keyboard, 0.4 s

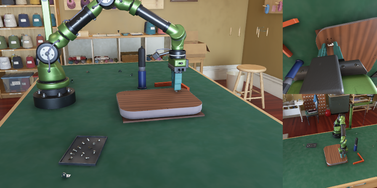R 144 313 1046, 0 100 0, 18 0 -98, 25. Camera 375, 0 32 95, 100 1 0

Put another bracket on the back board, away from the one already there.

> a5 r33 w51 q5 z4
